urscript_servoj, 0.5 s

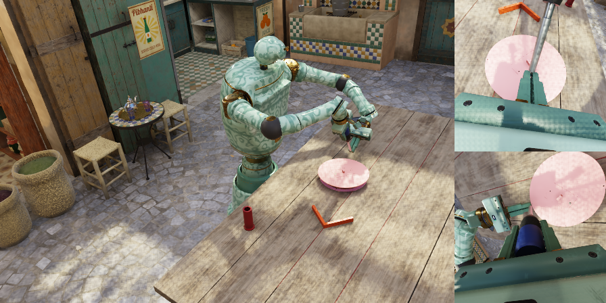R joints 104 28 -88 89 131 -81 83, 538 -23 249, 1 48 -87, -1 -87 -48, 37. L joints 76 39 -81 86 137 -57 128, 538 60 118, -1 -82 -58, -100 1 0, 3. Torso joints 272. Base. Camera 1136 -1468 1173, -57 62 -54, 78 62 -11
servoj([1.8212, 0.4865, -1.5395, 1.5538, 2.2813, -1.4094, 1.4468]) # right
rq_move(169) # right
servoj([1.3281, 0.6828, -1.4131, 1.4949, 2.3834, -1.0006, 2.2400]) # left
rq_move(249) # left
set_torso([0.272])
set_base([0.000, 0.000, 0.0000])

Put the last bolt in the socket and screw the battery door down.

servoj([1.8260, 0.4884, -1.5362, 1.5501, 2.2951, -1.4182, 1.4456]) # right
rq_move(208) # right
rq_move(214) # left
